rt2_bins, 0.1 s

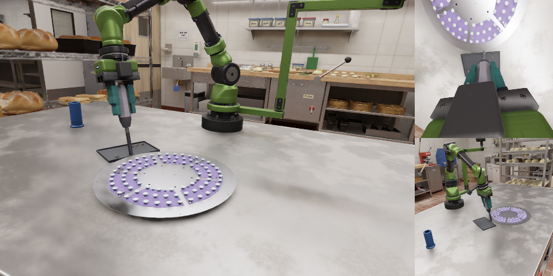R 437 -121 129, 7 21 -98, 94 -35 -1, 30. Camera 933 319 263, -88 -36 -30, -39 92 5

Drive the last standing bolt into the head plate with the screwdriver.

0 128 129 128 128 128 128 254
